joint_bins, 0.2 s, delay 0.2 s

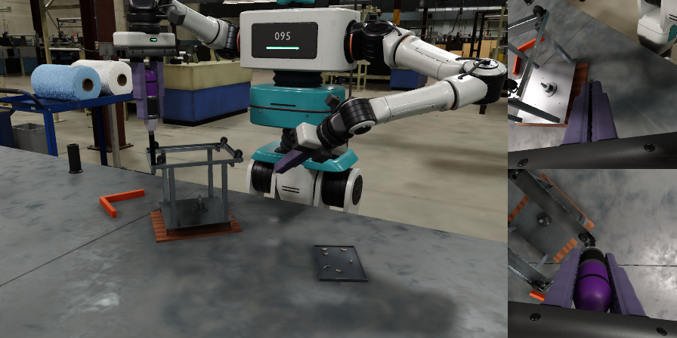R joints 112 13 -109 59 -65 89 -42, 573 -105 308, 1 0 -100, 99 -10 1, 32. L joints 58 63 -79 111 -57 56 -101, 341 99 155, -20 -78 -60, -83 46 -32, 2. Torso joints 390. Base. Camera 1268 562 459, -83 -48 -29, -50 86 0

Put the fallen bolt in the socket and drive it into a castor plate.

128 128 128 128 128 128 128 45 123 128 128 118 157 135 127 0 128 128 128 128
